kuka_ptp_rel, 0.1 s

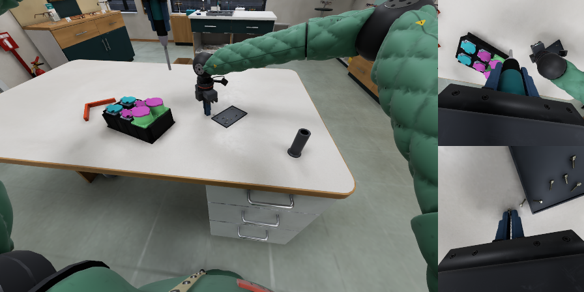R joints 107 11 -112 90 -73 72 122, 771 141 12, 0 0 -100, -75 -66 0, 5. L joints 116 47 -92 93 108 -105 49, 784 285 334, 0 -1 -100, 1 -100 1, 36. Torso joints 444. Base. Camera 144 13 444, 69 8 -72, 12 -99 0

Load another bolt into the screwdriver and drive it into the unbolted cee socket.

R: PTP_REL {A1 -0.01, A2 -0.05, A3 0.01, A4 -0.06, A5 0.01, A6 0.02, A7 0.00}
R: GRIP(4.7)
L: GRIP(30.0)
